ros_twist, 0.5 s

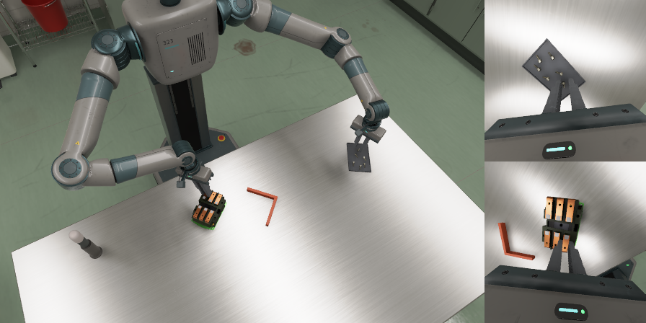R 497 -129 78, 17 16 -97, -78 -59 -23, 14. L 601 564 35, -2 3 -100, -93 -38 0, 19. Base. Camera 1089 -296 1293, -46 25 -85, 48 88 0

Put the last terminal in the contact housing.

right_twist: {linear: {x: 0.002, y: -0.001, z: -0.005}, angular: {x: 0.00, y: 0.00, z: 0.00}}
right_gripper: {position: 0.009}
left_twist: {linear: {x: 0.000, y: 0.000, z: 0.000}, angular: {x: 0.00, y: 0.00, z: 0.00}}
left_gripper: {position: 0.019}
cmd_vel: {linear: {x: 0.000, y: 0.000}, angular: {z: 0.000}}
